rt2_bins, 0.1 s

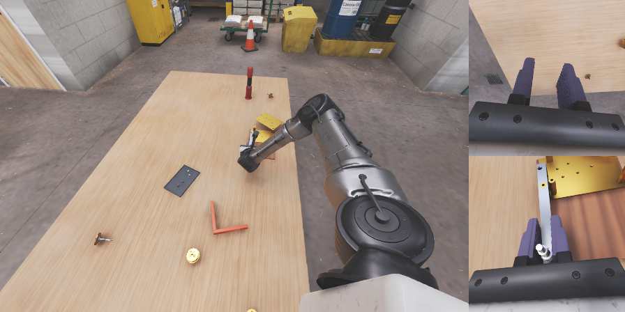R 392 -674 43, 28 -85 -45, -95 -31 0, 14. L 449 250 397, 0 0 -100, 3 -100 0, 32. Base. Head -65 50. Camera 193 -69 723, 28 -58 -77, -90 -43 0

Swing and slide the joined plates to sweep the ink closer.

0 128 120 128 128 128 128 255 128 128 128 128 128 128 168 128 128 128 128 128
